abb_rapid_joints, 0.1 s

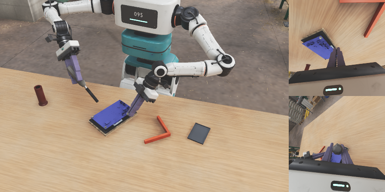R joints 85 58 -83 111 -94 46 -115, 549 -122 235, 48 56 -67, 0 -77 -64, 30. L joints 56 50 -69 114 -121 62 26, 499 123 82, 39 -37 -84, 60 80 -8, 4. Torso joints 340. Base. Camera 1254 525 893, -71 -31 -64, -41 91 1
T_ROB_R: MoveAbsJ [84.9,58.2,-82.7,111.3,-94.4,46.0,-115.4], vmax, fine, tool0;
T_ROB_R: g_MoveTo 30.5;
T_ROB_L: MoveAbsJ [55.8,50.1,-68.6,114.1,-121.1,62.0,25.9], vmax, fine, tool0;
T_ROB_L: g_MoveTo 3.6;
Set_torso [340.1];
Set_base [0.0,0.0,0.0];

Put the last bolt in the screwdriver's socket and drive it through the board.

T_ROB_R: MoveAbsJ [84.8,58.3,-82.7,111.3,-94.4,45.8,-115.5], vmax, fine, tool0;
T_ROB_R: g_MoveTo 0.4;
T_ROB_L: MoveAbsJ [57.5,43.7,-72.3,111.9,-127.5,57.7,14.2], vmax, fine, tool0;
T_ROB_L: g_MoveTo 0.0;
Set_torso [341.2];
